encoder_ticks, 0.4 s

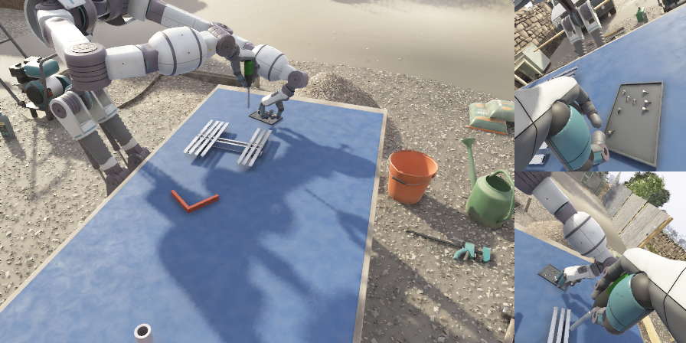R joints 108 44 -89 100 99 -43 -20, 746 -23 329, 13 15 -98, 33 92 19, 15, tips 22 43 152, 34 74 154, 9 82 154. L joints 88 19 -78 34 97 -106 -144, 779 232 25, -3 -1 -100, 93 36 -4, 0, tips 24 -44 133, 27 -73 136, 9 -54 93. Torso joints 496. Base. Camera 1220 -1434 968, -23 77 -59, 95 30 2
3279,2549,1040,3188,3169,1562,1824,15,22,43,152,34,74,154,9,82,154,3048,2261,1162,2432,3149,837,412,0,24,-44,133,27,-73,136,9,-54,93,496,0,0,2048

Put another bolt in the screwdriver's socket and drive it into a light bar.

3279,2549,1040,3188,3169,1562,1824,0,23,66,143,31,65,151,8,67,149,3049,2258,1144,2440,3123,820,346,0,24,-44,133,26,-73,136,8,-54,92,496,0,0,2048
